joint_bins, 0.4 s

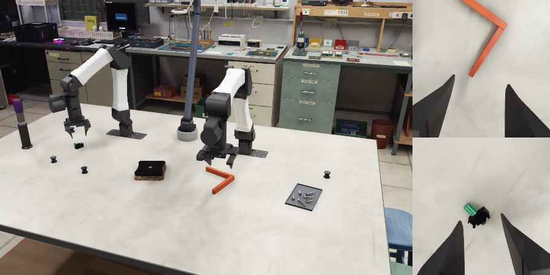R joints -30 -5 124 61 86 -71, 243 -437 55, 3 7 -100, -67 74 3, 57. L joints 1 26 75 80 89 3, 397 293 109, -3 -1 -100, -4 100 -1, 75. Camera 1578 656 777, -86 -30 -41, -33 94 -1

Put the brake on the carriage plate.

135 126 129 129 127 67 192 128 128 128 128 128 128 255
